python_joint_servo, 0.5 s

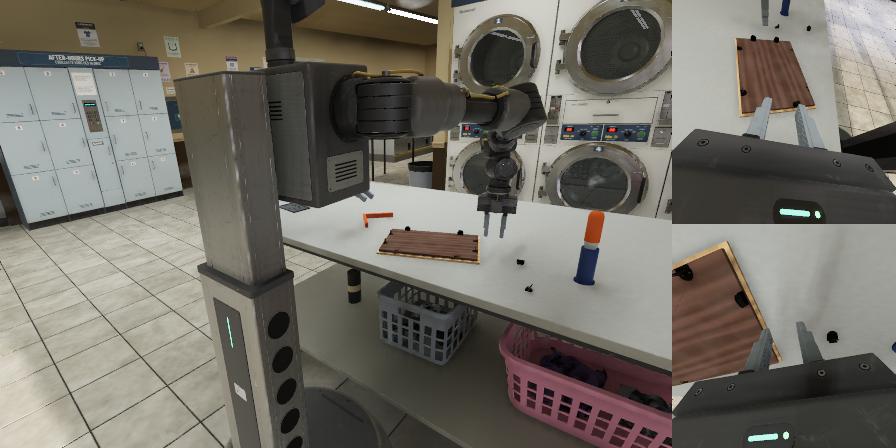R joints 88 25 -118 64 -66 13 -65, 607 -313 67, -6 -1 -100, 27 -96 -1, 34. L joints 75 47 -102 103 -20 21 -123, 500 110 156, 1 -87 -50, -100 -1 0, 34. Torso joints 749. Base. Camera -520 -654 492, 70 63 -32, 66 -75 -5
right.servo_j([1.540, 0.439, -2.065, 1.111, -1.151, 0.222, -1.135])
right.gripper.move(0.034)
left.servo_j([1.309, 0.819, -1.782, 1.792, -0.355, 0.363, -2.142])
left.gripper.move(0.034)
torso.move(0.749)
base.move(0.000, 0.000, 0.000)

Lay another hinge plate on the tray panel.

right.servo_j([1.530, 0.588, -2.091, 1.122, -1.184, 0.251, -1.173])
